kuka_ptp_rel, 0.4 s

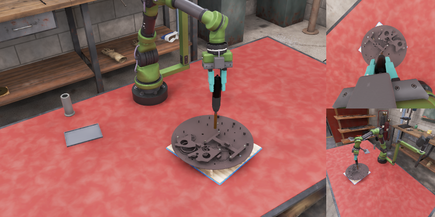R joints 4 15 17 85 -38 84 18, 453 43 272, 21 -11 -97, -46 -89 0, 29. Camera 1238 -579 917, -72 37 -59, 50 87 -6

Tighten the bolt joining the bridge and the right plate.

PTP_REL {A1 4.57, A2 1.75, A3 -2.35, A4 -4.66, A5 0.92, A6 2.18, A7 -8.70}
GRIP(0.0)
